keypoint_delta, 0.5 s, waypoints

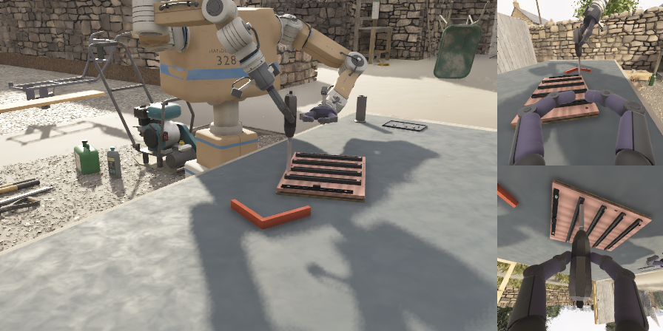R 101 250 1110, 56 83 3, -5 0 100, 22, tips 0 -19 146, 0 20 145. L 208 328 1380, -38 0 -93, -93 0 38, 12, tips 0 15 130, 0 -14 131. Base. Camera 1196, 0 33 95, 100 0 0

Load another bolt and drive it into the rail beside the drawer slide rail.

R500499500499500516501500485t500531483i500454471 L500500500496500501504500498t500500500i500500500 B500499500
